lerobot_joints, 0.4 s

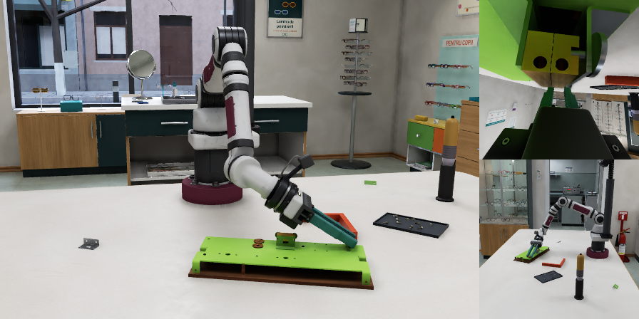R joints 2 61 93 72 64 14, 496 179 46, 28 80 -52, -94 34 0, 20. Camera 1318 -231 385, -95 22 -20, 23 97 1
{"j1.pos": 2.2, "j2.pos": 60.5, "j3.pos": 93.1, "j4.pos": 72.3, "j5.pos": 63.6, "j6.pos": 14.5, "grip.pos": 25}

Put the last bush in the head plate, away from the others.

{"j1.pos": 2.3, "j2.pos": 61.0, "j3.pos": 92.6, "j4.pos": 71.8, "j5.pos": 63.8, "j6.pos": 14.4, "grip.pos": 1}
